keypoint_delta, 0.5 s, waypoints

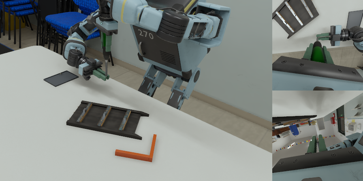R -93 607 1155, 78 13 -61, 62 -1 79, 9. L -94 456 1147, 0 100 0, -53 0 85, 31. Base. Camera 1461, 4 50 87, 100 -8 0

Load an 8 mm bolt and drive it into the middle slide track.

R479491517476501471523501531 L500499499517501475485501528 B500500500
